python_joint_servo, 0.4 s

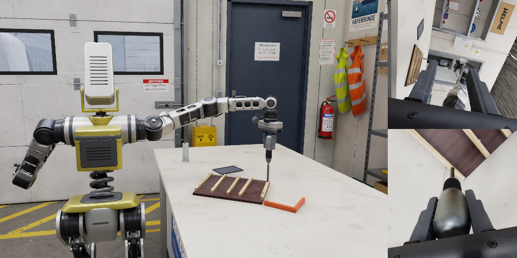R joints 133 65 60 46 71 94 129, 13 -766 962, 0 0 -100, 91 42 0, 35. L joints 22 29 -10 111 -65 71 36, 399 73 971, 0 -100 0, 0 0 100, 40. Torso joints 307. Base. Camera -1332 -133 1301, 97 -19 -17, -19 -98 0
right.servo_j([2.319, 1.137, 1.055, 0.802, 1.237, 1.641, 2.249])
right.gripper.move(0.035)
left.servo_j([0.382, 0.514, -0.183, 1.931, -1.133, 1.246, 0.622])
left.gripper.move(0.040)
torso.move(0.307)
base.move(0.000, 0.000, 0.000)

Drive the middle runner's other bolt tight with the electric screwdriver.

right.servo_j([2.357, 1.099, 0.984, 0.805, 1.241, 1.701, 2.208])
right.gripper.move(0.025)
